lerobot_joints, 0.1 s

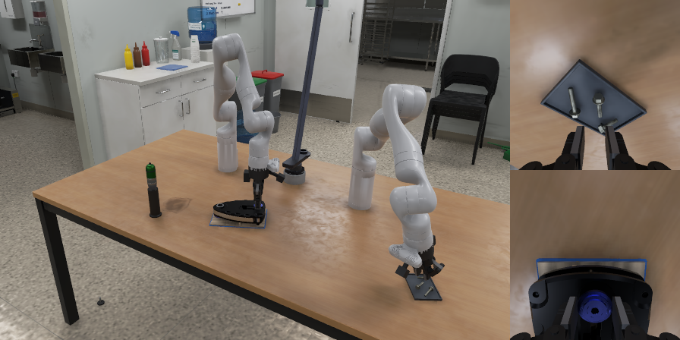R joints 40 41 -15 95 13 46 56, 375 42 80, 0 0 -100, 89 46 0, 32. L joints -30 55 -4 69 21 76 37, 469 657 74, -41 12 -91, -30 -95 1, 20. Camera 1561 783 844, -77 -49 -42, -54 84 0
{"right_j1.pos": 40.3, "right_j2.pos": 40.6, "right_j3.pos": -14.7, "right_j4.pos": 95.3, "right_j5.pos": 13.3, "right_j6.pos": 46.1, "right_j7.pos": 56.4, "right_grip.pos": 38, "left_j1.pos": -30.3, "left_j2.pos": 55.2, "left_j3.pos": -3.8, "left_j4.pos": 68.5, "left_j5.pos": 21.2, "left_j6.pos": 75.9, "left_j7.pos": 36.7, "left_grip.pos": 23}

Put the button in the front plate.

{"right_j1.pos": 40.4, "right_j2.pos": 40.8, "right_j3.pos": -14.7, "right_j4.pos": 95.4, "right_j5.pos": 13.4, "right_j6.pos": 45.9, "right_j7.pos": 56.4, "right_grip.pos": 34, "left_j1.pos": -30.3, "left_j2.pos": 55.1, "left_j3.pos": -3.8, "left_j4.pos": 68.6, "left_j5.pos": 21.2, "left_j6.pos": 75.9, "left_j7.pos": 36.7, "left_grip.pos": 23}
